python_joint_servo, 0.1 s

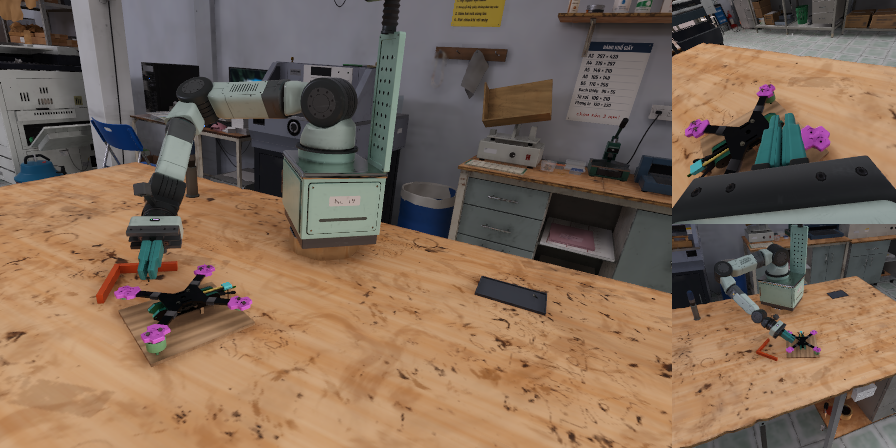R joints 37 91 56 112 -133 -9 -155, 410 244 849, 9 92 -39, 100 -9 0, 6. Camera 286 953 1220, -29 -88 -37, -96 29 7
arm.servo_j([0.646, 1.596, 0.975, 1.963, -2.328, -0.152, -2.699])
arm.gripper.move(0.006)

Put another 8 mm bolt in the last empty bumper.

arm.servo_j([0.639, 1.591, 0.969, 1.952, -2.328, -0.165, -2.694])
arm.gripper.move(0.000)
